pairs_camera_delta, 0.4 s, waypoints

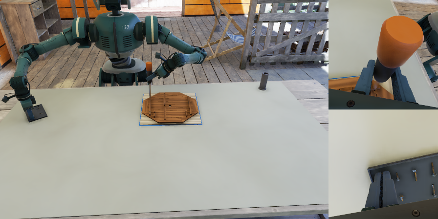R -717 41 1363, 2 83 56, -56 -45 70, 2. L -83 -182 1421, -76 36 54, 30 -53 79, 29. Base. Camera 793, -1 -83 -55

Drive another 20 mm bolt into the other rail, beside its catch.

R: position x=+0 y=+1 z=+0 grip=-2 | L: position x=+0 y=+3 z=+2 rotation rx=-0.2 ry=+0.2 rz=-0.1 grip=-29 | base forward=+0 left=+0 turn_left=+0.0
